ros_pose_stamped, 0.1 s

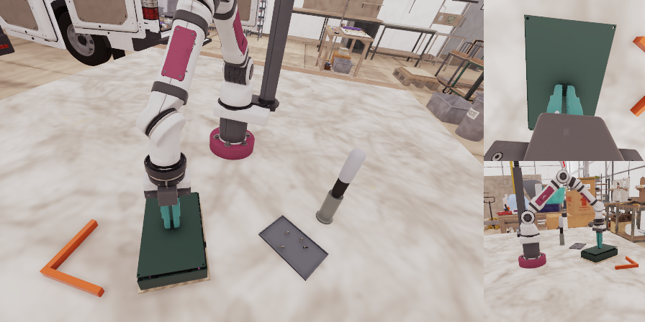R 432 -22 838, 2 -2 -100, 45 -89 3, 7. Camera 697 155 1258, -78 -12 -62, -23 97 10
pose: {position: {x: 0.4318, y: -0.0221, z: 0.8376}, orientation: {x: 0.973, y: 0.232, z: 0.007, w: 0.014}}
gripper: {position: 0.0070}

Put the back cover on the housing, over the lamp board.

pose: {position: {x: 0.4318, y: -0.0221, z: 0.8326}, orientation: {x: 0.973, y: 0.232, z: 0.008, w: 0.015}}
gripper: {position: 0.0000}
